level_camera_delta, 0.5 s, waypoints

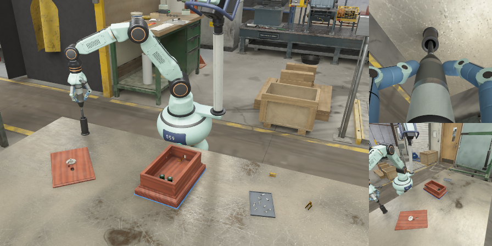R -550 695 1642, 1 100 -1, -99 1 -12, 29, tips 0 -24 145, 20 13 145, -17 9 144. Base. Camera 907, 1 45 89, 100 -2 0

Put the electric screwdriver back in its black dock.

R501567499500499500486t500518492i479485487m520490489 B500500500
